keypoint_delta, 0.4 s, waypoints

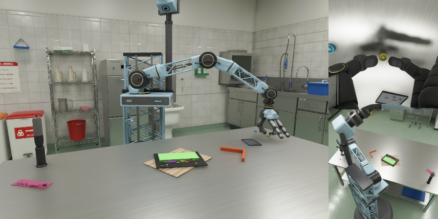R 704 426 1439, 3 100 -5, 44 -5 -90, 22, tips 0 -24 158, 30 125 157, 0 21 160, -30 124 157. Base. Camera 444, 0 17 98, 100 0 0

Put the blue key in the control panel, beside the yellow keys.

R500509498498500504501500496t500500500i500501500m500500500r500500500 B500500500
